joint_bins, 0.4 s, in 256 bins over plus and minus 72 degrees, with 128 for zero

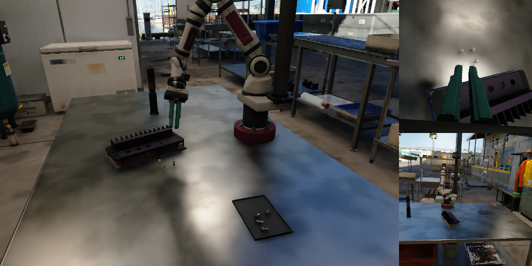R joints 17 27 129 55 53 -5, 349 59 117, 24 62 -75, 96 -3 29, 10. Camera 518 965 480, -25 -88 -40, -96 29 -2

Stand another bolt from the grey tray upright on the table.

98 123 130 131 113 133 32
